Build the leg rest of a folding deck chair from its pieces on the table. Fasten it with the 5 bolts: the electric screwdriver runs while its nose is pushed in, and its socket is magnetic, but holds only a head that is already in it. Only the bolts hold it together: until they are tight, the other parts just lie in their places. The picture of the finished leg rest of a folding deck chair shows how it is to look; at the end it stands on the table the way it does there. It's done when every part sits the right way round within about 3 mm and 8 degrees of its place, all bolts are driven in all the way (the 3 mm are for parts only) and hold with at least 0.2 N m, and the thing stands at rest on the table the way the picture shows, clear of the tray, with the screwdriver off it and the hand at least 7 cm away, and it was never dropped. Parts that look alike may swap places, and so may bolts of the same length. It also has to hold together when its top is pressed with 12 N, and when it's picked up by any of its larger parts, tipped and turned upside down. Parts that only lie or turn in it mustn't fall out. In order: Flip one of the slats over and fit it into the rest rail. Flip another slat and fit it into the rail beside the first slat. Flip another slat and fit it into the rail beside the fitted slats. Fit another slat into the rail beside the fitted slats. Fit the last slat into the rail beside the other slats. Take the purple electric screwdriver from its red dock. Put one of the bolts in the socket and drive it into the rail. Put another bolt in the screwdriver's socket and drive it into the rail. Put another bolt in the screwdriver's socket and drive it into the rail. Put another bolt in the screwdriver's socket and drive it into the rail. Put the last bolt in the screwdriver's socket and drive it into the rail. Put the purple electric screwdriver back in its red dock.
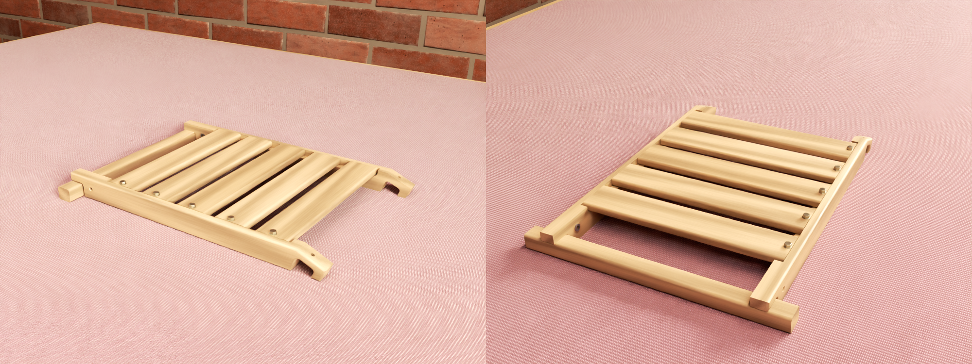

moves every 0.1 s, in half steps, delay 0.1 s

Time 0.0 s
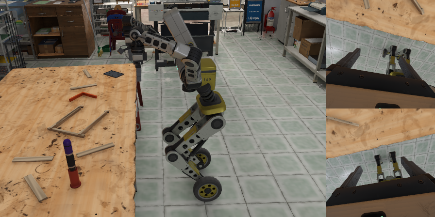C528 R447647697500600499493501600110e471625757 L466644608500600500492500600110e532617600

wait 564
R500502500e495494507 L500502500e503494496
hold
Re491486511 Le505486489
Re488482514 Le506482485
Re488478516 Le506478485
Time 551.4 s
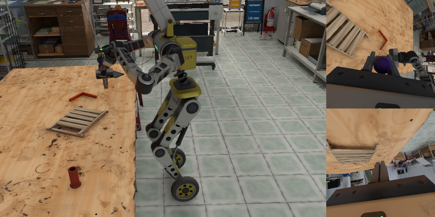C528 R405695689515562423598500520002e430662795 L405652666443569544508452587032e474646590

R496490497
R493486493
R493484491
R497486492
R499490496
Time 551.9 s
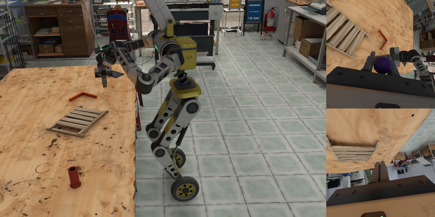C528 R403692687515562423598500520002e429661793 L405652666443569544508452587032e474646590

R501488496
R503486494
R503482492
R503482490
R503482492
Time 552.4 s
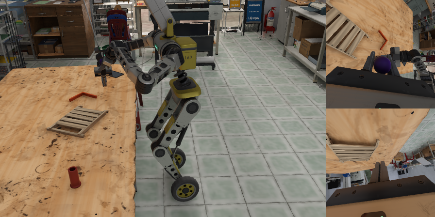C528 R403690687515563424598500519002e428659792 L405651666443569544508452587032e474646589

R503486492
R503488494
hold
R502494498
R502498500
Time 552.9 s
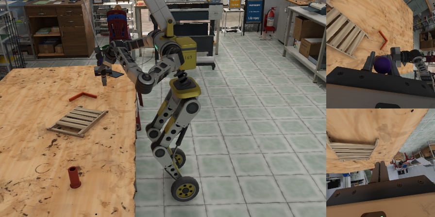C528 R404689686515563423598500519002e428659792 L405652666442569543508452587032e474646589

R500502500
R500502500
hold
hold
hold
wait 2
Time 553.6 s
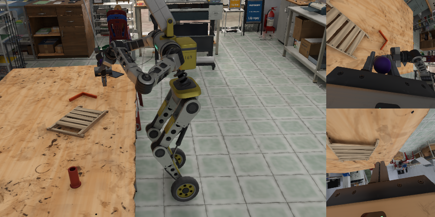C528 R404690687515562423598500520001e428660793 L405652666442569543508452587032e474646590

hold
hold
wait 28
R500498498500500500515
hold
hold
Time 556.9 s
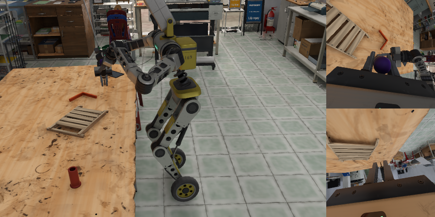C528 R404689686515562423598501520016e428660793 L405653666443570543508452587032e474646590

hold
R501502504
R499498508
R496496519500502498500
R494496533503506494500
R492498549508512487503 L499498496
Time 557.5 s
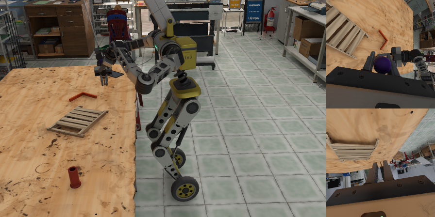C528 R403689688515562423598500519016e429659794 L405653666443569544508452587032e474646590

R493500566512520480500 L496500488498498498500
R492506578516528472495 L491504477494496497500
R493510586521536463500 L485508464489494495500
R493514588527544458500 L479514444485490492500
R494520590528550456500 L472518429479488491500
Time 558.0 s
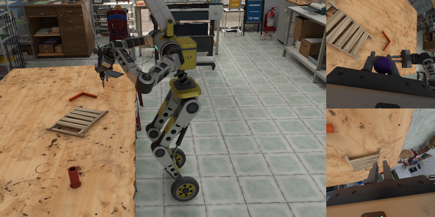C528 R401690709513569429596473491015e436653808 L402654660444574537503457590032e474645589

R494522592528552456500 L467520418474486489500
R494520592529554458500 L464522408472484490500
R494518590527556460500 L463522404472482490500
R496518589527556462500 L468524407472484490500
R494518592528558464500 L471524417475486491500
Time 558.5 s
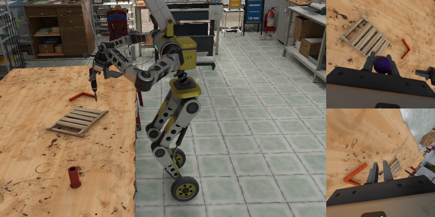C528 R399695731511580442566451444015e443648816 L394660639448584512488478597032e473642589

R494516592526560466500 L472526429479486495500
R494518590526562470500 L477530445483488496500
R492520592527564472500 L485530462488492498500
R492520594525564473500 L491530477492496497500
R492520594525566475500 L497526490
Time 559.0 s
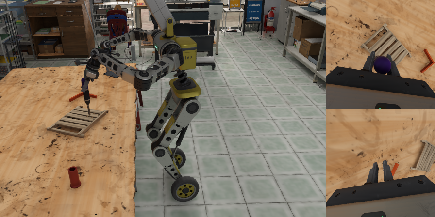C528 R397701758507591459501459409015e452643824 L387669621453588490476498597032e471643591

R492518594523566479500 L498520498
R492518594524566481500 L500514500
R494518596524568483500 L500506502
R494520596522570485500 L500502502
R492518594521570489500
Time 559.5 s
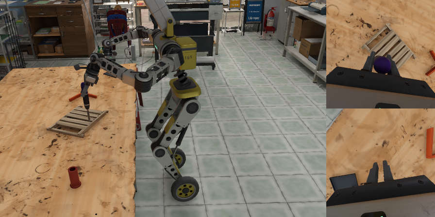C528 R395706784505597476440483422015e458641828 L386673620453588489476499597032e472644591

R492518592521570491500
R494518592521568493500
R496520589522566495500
R495522581518560498500
R495528567514550498500
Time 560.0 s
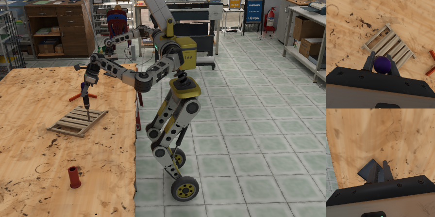C528 R394710806501600491406498467015e461640829 L386673620453588489476499597032e472644591

R499532551510538501500
R500530532508526501500
R501524520506514501500
R501520506502504500500
R500512502
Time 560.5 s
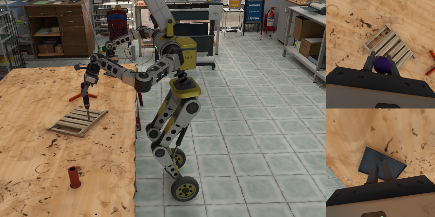C528 R393718818500600500400500499015e461641829 L386673620453588489476499597032e472644591

R500504500
hold
hold
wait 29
L500498500
L498500500
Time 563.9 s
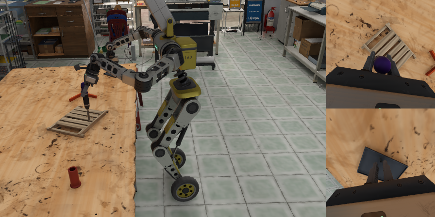C528 R393719819500600500400500499015e461642829 L386673620453588489476499597032e472644591

L498504498e500494500
L498506498
L498506498
L498506500
L500504502
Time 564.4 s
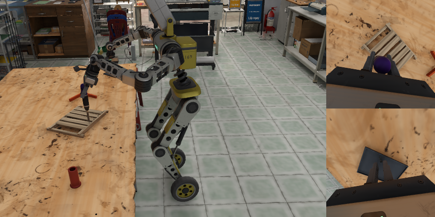C528 R393719819501600500400501499015e461641828 L385675620453588489476499597032e472644591

L502504502
L502504500
L500506500
L500508500
L500510502
hold
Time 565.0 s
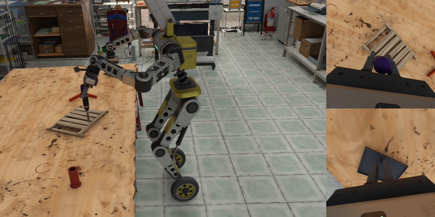C528 R393719819500600500400500499015e461641829 L385676620453588489476499597032e472645591

hold
L500508502
hold
L500508502
L500510502
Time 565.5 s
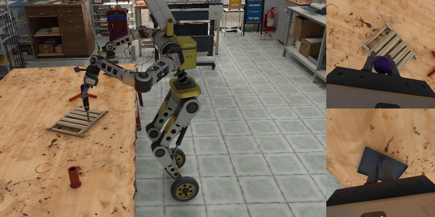C528 R393719819500600500400500499015e461641828 L385676620453588489476500597032e472645591

hold
hold
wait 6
L500498502
L498500502498500498500
L496502503
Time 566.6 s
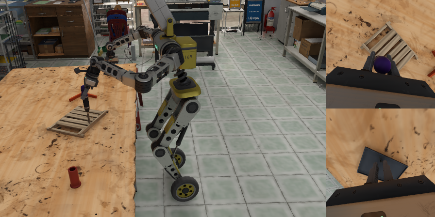C528 R393719819500600500400500499015e461641829 L385678620454588489476499597032e472645591

L494504503499500496500
L494506501499500496500
L494508503
L496510501
L498510500500500500500
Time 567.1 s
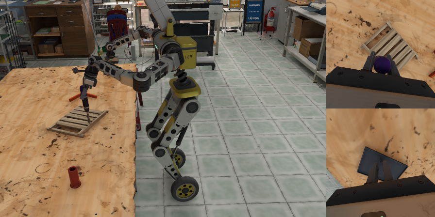C528 R393719819500600500400500499015e461641829 L384678621456589488476502597032e469645593

hold
L500508500
hold
hold
hold
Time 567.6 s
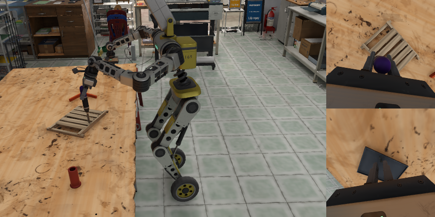C528 R393719819500600500400500499015e461641829 L384679621457589487476502597032e469645593

hold
hold
hold
hold
L500508498
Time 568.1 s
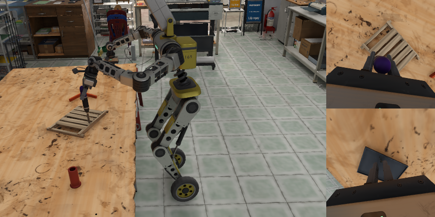C528 R393719819500600500400500499015e461641829 L384679621457589487476502597032e469645593

L498508498
hold
L498506500
L498504500
L498500498
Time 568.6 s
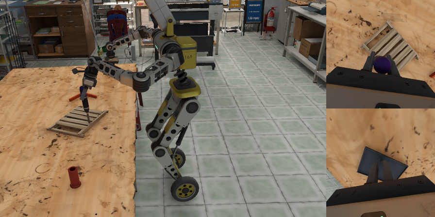C528 R393719819500600500400500499015e461641829 L384679621457589488476502597032e469645593

L498498498
L498498498
L498496498
hold
hold
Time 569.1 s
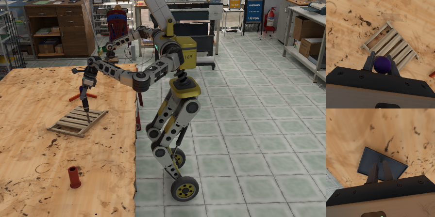C528 R393719819500600500400500499015e461641829 L384678620457590488476502597032e469645593

hold
hold
hold
hold
hold
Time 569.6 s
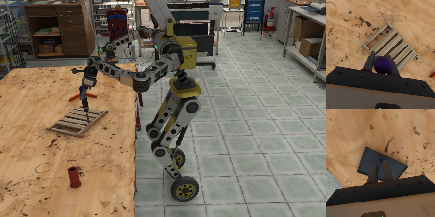C528 R393719819500600500400500499015e461641829 L384678620457589488476502597032e469645593

hold
hold
hold
hold
hold
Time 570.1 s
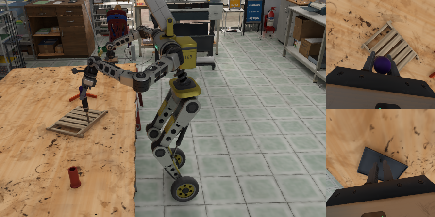C528 R393719819500600500400500499015e461641829 L384678620457589488476502597032e469645593

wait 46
L500502502
L500510502
L500516502
L498520500
L498516500
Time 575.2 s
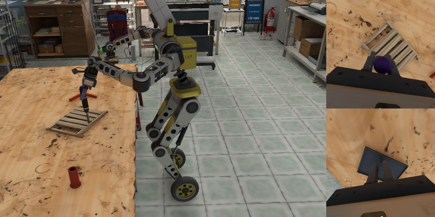C528 R393719819500600500400500499015e461641829 L384679620457589487476502597032e469645593

L498512502
hold
hold
L498512500
hold
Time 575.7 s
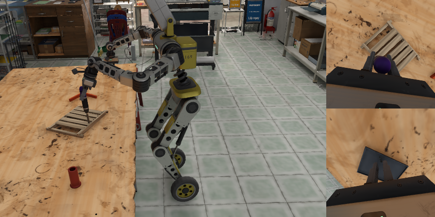C528 R393719819500600500400500499015e461641828 L384679620457589487476502597032e469646593

Le501526506
hold
hold
hold
hold
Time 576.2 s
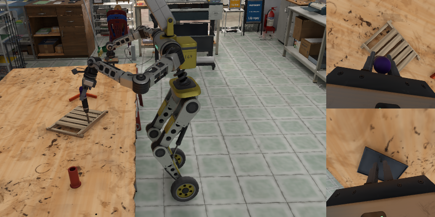C528 R393719819500600500400500499015e461641828 L383679620457589487476502597032e468648594

hold
hold
hold
L498512500
L498514500
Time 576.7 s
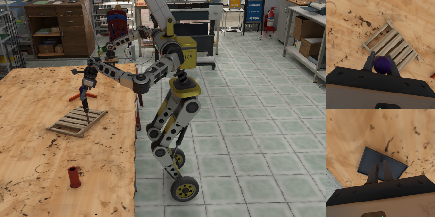C528 R393719819500600500400500499015e461641828 L383680620457589487476502597032e468648594

hold
hold
hold
hold
L498514502
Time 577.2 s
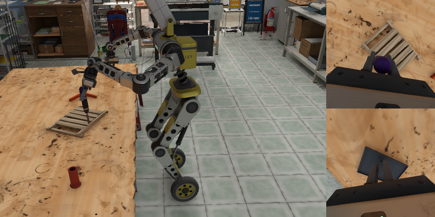C528 R393719819500600500400500499015e461641828 L383680620457589487476502597032e468648594

hold
hold
hold
hold
hold
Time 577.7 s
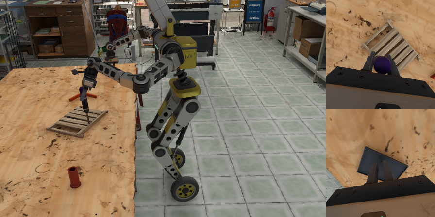C528 R393719819500600500400500499015e461641828 L383680620457589487476503597032e468648594

hold
hold
hold
hold
hold
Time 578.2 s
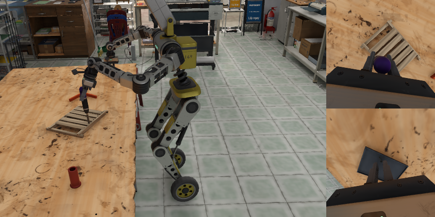C528 R393719819500600500400500499015e461641828 L383680620457589487476503597032e468648594

L498514500
hold
hold
hold
hold
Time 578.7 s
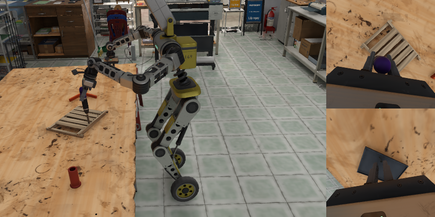C528 R393719819500600500400500499015e461641828 L383680620457589487475502597032e468649594

hold
L498514502
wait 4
L498514500
hold
hold
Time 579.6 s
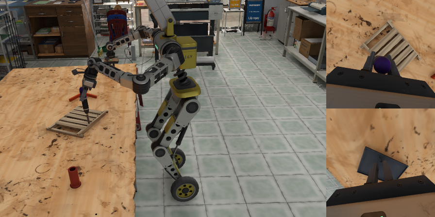C528 R393719819500600500400500499015e461641828 L383680620457589487476503597032e468649594

hold
hold
hold
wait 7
Le497570525
hold
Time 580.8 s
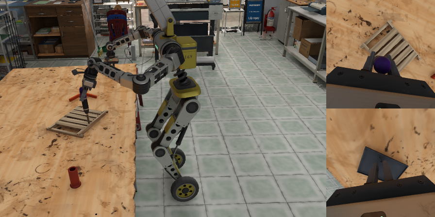C528 R393719819500600500400500499015e461641829 L383680620457589487476503597032e467653596

hold
hold
hold
hold
hold
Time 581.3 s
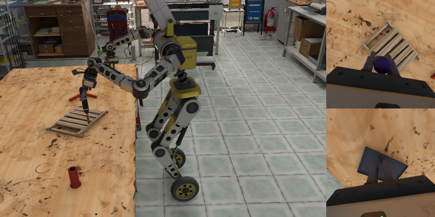C528 R393719819500600500400500499015e461641829 L383680620457589487476502597032e467657597

hold
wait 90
L498512502
R500504498500502500500 L498510502
R500510498 L498508500
R500516500500502500500 L502504498504500503500
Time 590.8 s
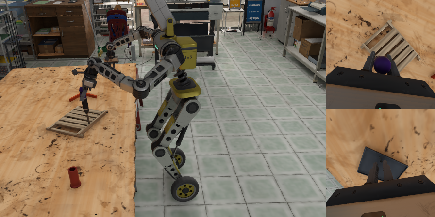C528 R393720819500600500400500499015e461641829 L383680620457589487476503597032e467657597

R498520502500504500500 L507500491509500507500
R498518500 L514502482515500510500
R500516500500502500500 L519504473522500513500
R500510500 L522506467524500517500
R500506500 L524506465526500517500
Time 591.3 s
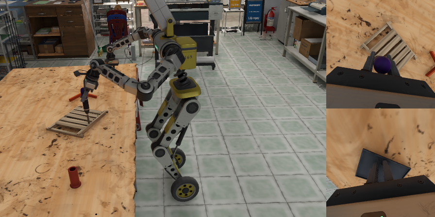C528 R393724819500600500400500501015e460643828 L386679616451587496476491597032e475658593

L522508465526500517500
R500502500500500500494 L522512467526500517500
L520512469524500517500
R500502500500500500497 L518512471522500515500
L514510480518498512500
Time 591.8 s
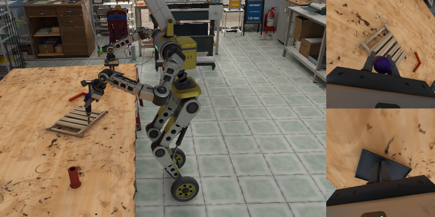C528 R393725819500600500400500502007e460643828 L392682607437576517480464591032e494660585

L508508487511498509500
L503502494
L500496498
R500502500500500500504 L500484500
R500500500 L502472502
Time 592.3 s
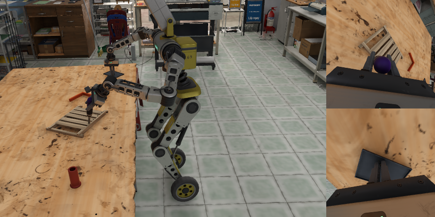C528 R393725819500600500400500502006e460643828 L395683603433570523482455587032e501660583

R500498500 L503462510500502500500
R500494500 L505456522502504500500
R503490504 L507452541502506500500
R507488507500498500500 L512452557502508500500
R510494511500496500500 L512456577502510500500
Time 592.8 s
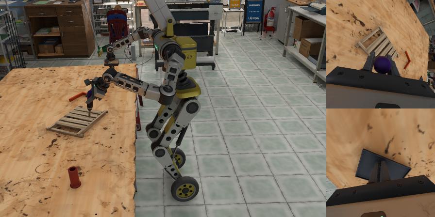C528 R393724819500600500400500502006e460642828 L396673608434570525484454588032e499658583

R510500513500496500500 L512460593502512500500e471496506
R507508509 L514464603502514500500
R504512503 L516464605502514500500
R502512500 L518466607502514500500
R500508500 L518468607504514501500
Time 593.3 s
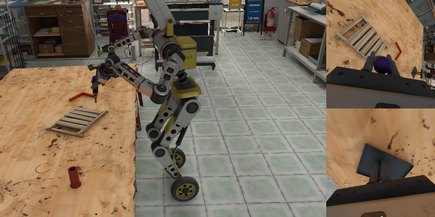C528 R395724821500600500400500499006e462642829 L399663633437571533494454588032e490658585

L516468603504514501500
R500502502500500500514 L515468597502514500500
R500502502500500500508 L513472583502512500500
L513478567502510502500
L508484547502508502500
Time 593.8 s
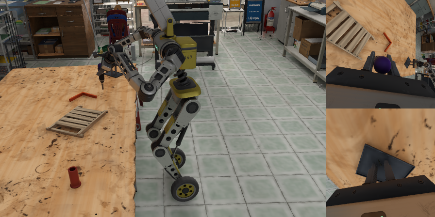C528 R396725821500600499400500499014e462642829 L403655659442570541505452588032e475658593

L506488531
L502494514502502500500
hold
L500498500
hold
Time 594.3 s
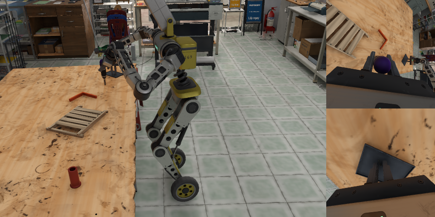C528 R396725821500600500400500499014e462642829 L405653667443569544508451587032e470658596

R500496498
R500490498
R499480492
R500476486
R502480486
R501486490
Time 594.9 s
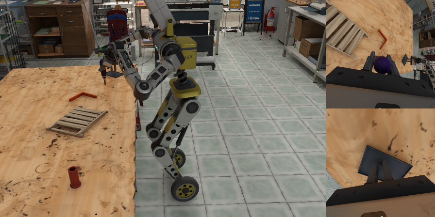C528 R395721819500600500400500499014e463641829 L405653667443569544508451587032e470658596

R501494494
hold
hold
R500500500
hold
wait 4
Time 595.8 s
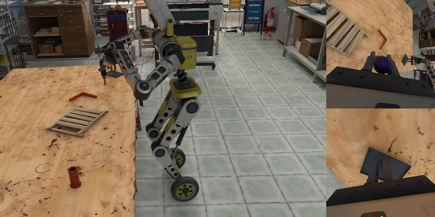C528 R396720818500600500400500499014e463640829 L405653667443569544508451587032e470658596

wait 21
R500502500500498500500
R502506500500492500500
R502512500500486500500
R502518500500480500500
R502520500500478500500
R502518500500484500500
